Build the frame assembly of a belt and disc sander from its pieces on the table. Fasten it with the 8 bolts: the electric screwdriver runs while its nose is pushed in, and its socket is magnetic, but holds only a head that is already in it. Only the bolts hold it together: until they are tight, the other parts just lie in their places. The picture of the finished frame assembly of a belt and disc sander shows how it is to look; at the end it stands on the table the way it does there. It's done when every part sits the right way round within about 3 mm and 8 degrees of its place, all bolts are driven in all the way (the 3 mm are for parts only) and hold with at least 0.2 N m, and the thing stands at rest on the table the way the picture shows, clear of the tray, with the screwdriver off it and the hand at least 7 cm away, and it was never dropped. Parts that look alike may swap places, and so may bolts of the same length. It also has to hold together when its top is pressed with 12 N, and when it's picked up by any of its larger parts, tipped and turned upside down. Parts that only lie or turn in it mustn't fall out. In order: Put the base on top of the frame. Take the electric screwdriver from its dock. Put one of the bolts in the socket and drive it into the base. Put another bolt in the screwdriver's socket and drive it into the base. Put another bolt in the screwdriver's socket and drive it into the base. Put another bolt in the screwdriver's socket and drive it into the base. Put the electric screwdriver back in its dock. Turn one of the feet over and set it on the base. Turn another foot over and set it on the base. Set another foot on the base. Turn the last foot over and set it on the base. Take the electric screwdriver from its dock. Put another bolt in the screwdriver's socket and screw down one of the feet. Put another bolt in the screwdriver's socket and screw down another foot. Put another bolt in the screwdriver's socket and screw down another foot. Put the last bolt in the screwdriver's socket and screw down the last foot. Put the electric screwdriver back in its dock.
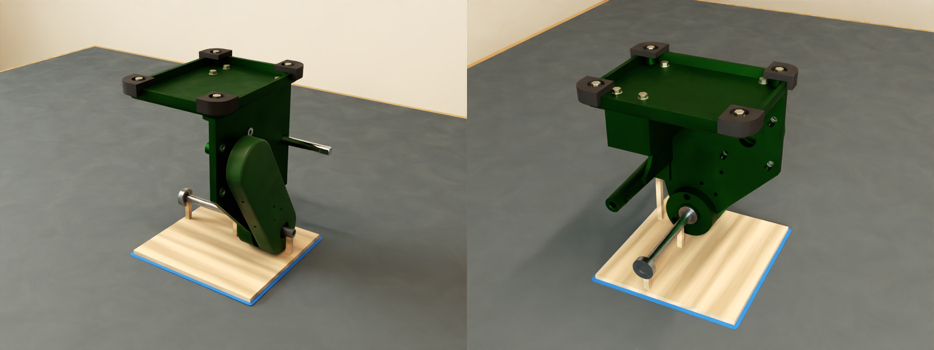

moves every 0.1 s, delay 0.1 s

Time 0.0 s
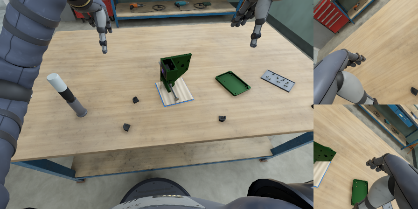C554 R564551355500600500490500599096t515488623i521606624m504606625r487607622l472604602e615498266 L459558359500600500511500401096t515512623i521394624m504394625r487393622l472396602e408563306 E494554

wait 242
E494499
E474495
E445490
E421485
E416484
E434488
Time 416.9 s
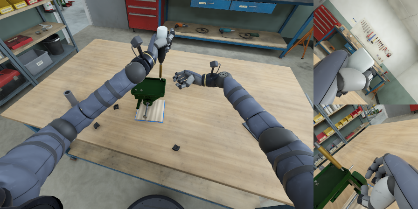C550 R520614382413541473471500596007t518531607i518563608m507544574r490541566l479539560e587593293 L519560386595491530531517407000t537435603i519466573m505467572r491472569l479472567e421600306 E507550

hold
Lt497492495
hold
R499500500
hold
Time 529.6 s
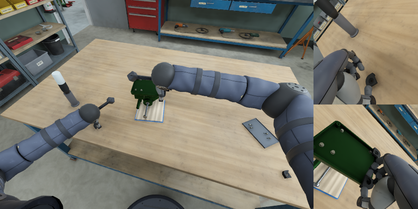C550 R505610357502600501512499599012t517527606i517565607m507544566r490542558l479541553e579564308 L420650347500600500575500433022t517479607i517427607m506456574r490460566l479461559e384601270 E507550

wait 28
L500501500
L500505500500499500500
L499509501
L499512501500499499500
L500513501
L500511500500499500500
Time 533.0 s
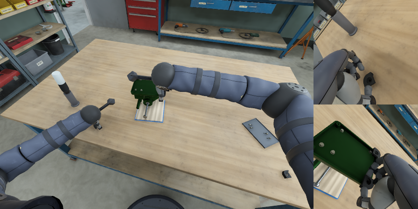C550 R505610357502600501512499599012t517527606i517565607m507544566r490542558l479541553e579564308 L420654347500600500575500434022t517479607i517427607m506456574r490460566l479461559e385602270 E507550

L500508500
L500506501
hold
L499501500
Lt500498500i500501501
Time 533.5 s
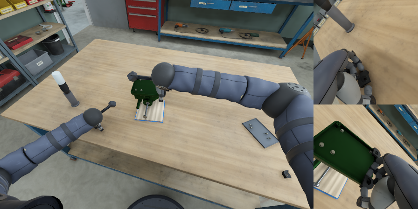C550 R505610357502600501512499599012t517527606i517565607m507544566r490542558l479541553e579564308 L420658347500600500576500435022t517479607i517427607m506456574r490460566l479461559e386603269 E507550

Lt501495500i501505501
Li501505500
Li501505500
Li500505500
Lt500499500i500505500
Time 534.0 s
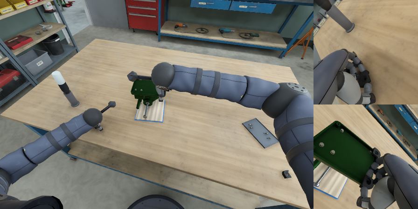C550 R505610357502600501512499599012t517527606i517565607m507544566r490542558l479541553e579564308 L420658347500600500576500435015t517474607i518432608m506456574r490460566l479461559e386603269 E507550

Lt500498500i500501500
Lt499500499i500502499m500500499
Lt500498498i501503498m500500497r500500497l500500498
L500501500
Lt501496499i501504499m500500497r500500497l501500497
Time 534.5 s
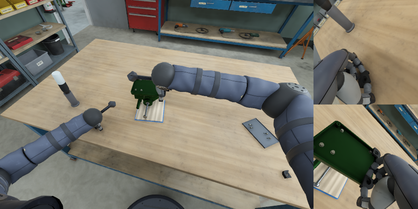C550 R505610357502600501512499599012t517527606i517565607m507544566r490542558l479541553e579564308 L420658347500600500576500435013t517474606i518435608m506456573r490460564l479461559e386603269 E507550

L500498500m500500497r500500497l501499497
L500495500m500500497
L500491501m500500497r500500497l500500498
L501487501t499498499m500500497r500499498l500500498
L500488500i500505498m500500497r500499498l500499498e496493503
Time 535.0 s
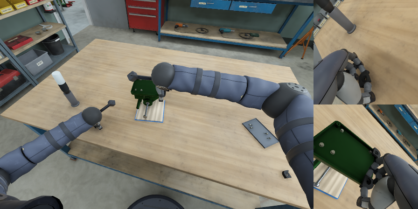C550 R505610357502600501512499599012t517527606i517565607m507544566r490542558l479541553e579564308 L420654347500600500576500435012t518473606i518435608m506456568r490460560l479461554e385602270 E507550

L500492500
L500496500r499499499l500499499
hold
hold
L500500500
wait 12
Li501505498
hold
hold
Ri501496498 Lt500499499
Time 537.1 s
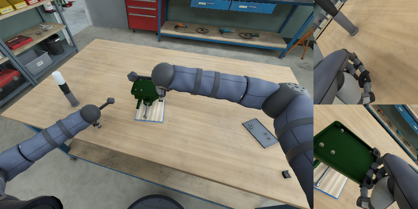C550 R505610357502600501512499599012t517527606i517565607m507544566r490542558l479541553e579564308 L420652347500600500576500435012t517473606i517435608m506456566r490458558l478459553e384601270 E507550

hold
hold
hold
hold
hold
hold
hold
hold
hold
Rt500502499
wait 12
Rt500501499i500497499
Rt500501500i500499500
Rt500499500i500501500
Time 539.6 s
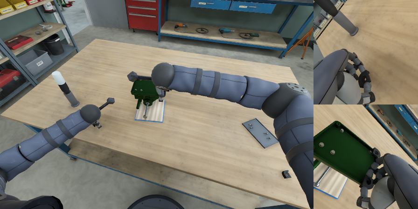C550 R505610357502600501512499599012t517527606i518565607m507544566r490542558l479541553e579564308 L420652347500600500576500435012t518473606i518435608m506456566r490458558l478459553e384601270 E507550

Rt500497500i500502500
Rt500496501i500503500
Rt500495501i500505500
Rt499496500i499505500m500499504r500500502l500499503
Rm500500506r500500504l500499504
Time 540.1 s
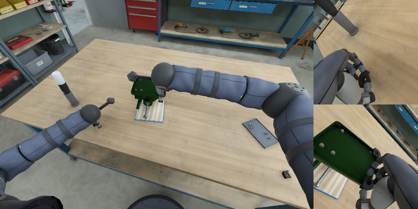C550 R505610357502600501512499599020t517522608i517570608m507544566r490542558l479541553e579564308 L420652347500600500576500435012t518473606i518435608m506456566r490458558l478459553e384601270 E507550

Rm500500506l500499503
Rm500500505r500500503l500500502
Rr500500502l500500502 L501496501500501500500
Rr500500502 L506481505500505500500
R500499500r500500502l500500502 L512466509500510500500
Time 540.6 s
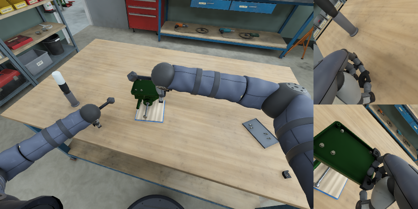C550 R505610357502600501512499599022t516521607i517572608m507543574r490542564l478539558e579564308 L421649348500600500574500433012t518473606i518435608m506456566r490458558l478459553e384600271 E507550

R500494500 L518460512500513500500
R502488500r500499501 L522461515500514500500
R510483499r500499501l501500501 L524463517500515500500
R520483498r500499501 L526464519501515500500
R534492496e531494489 L529466519501515500500
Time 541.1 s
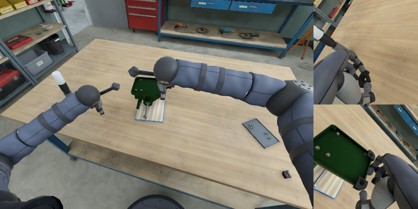C550 R508604357502600501512498599022t516521607i517572608m507543574r490541565l479539559e580562308 L432629355500600500555500417012t518473606i518435608m506456566r490458558l478459553e386597279 E507550

R540500494 L530468520500515500500
R526502496 L531469521500515500500
L532471521500515499500t500499500
L530473522500515499500
L530474523501515500500
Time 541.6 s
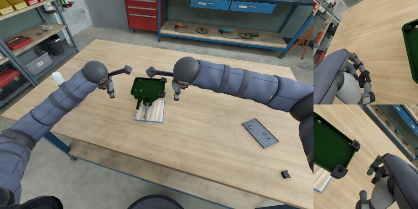C550 R520604355502600501512499599022t516521607i517572608m507543574r490540566l479539560e592562303 L450611368500600500527500404012t518473607i518435608m506456566r490458558l478459553e398593297 E507550

L533475524501515500500
L535478524500515500500
L536485525501515500500e524488523
R500500500 L535494525501515499500
L529504521501512499500
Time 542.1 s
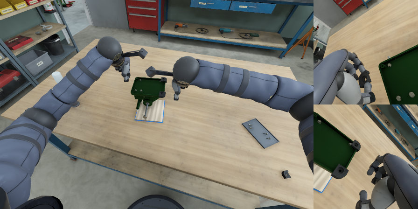C550 R520604355502600501512499599022t516521607i517572608m507543574r490540566l479539560e592561303 L467602381500600501500501400013t518473607i518435608m506456566r490458558l478459553e409588308 E507550

L521511515501509499500
L510514507
L502512501t500498499
L499507499
hold
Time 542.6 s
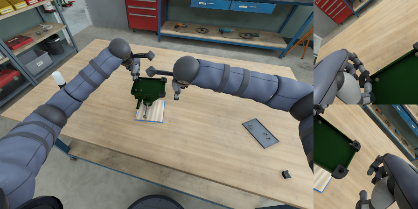C550 R520604355502600501512499599022t516521607i517572608m507543574r490540566l479539560e592561303 L475607386501600501489501401012t518473607i518435608m506456566r490458558l478459553e416588311 E507550

hold
hold
hold
hold
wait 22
L500502500499501501500
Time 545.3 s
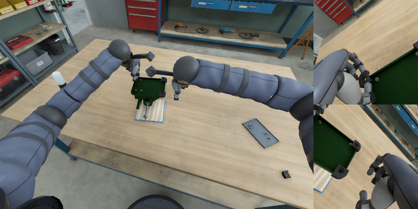C550 R520604355502600501512499599022t516521607i517572608m507543574r490540566l479539560e592561303 L475607386501600501490501401012t518473607i518435608m506456566r490458558l478459553e415589311 E507550

L499505501
L500506500
L501505499
L501503498
L502501497t499498498
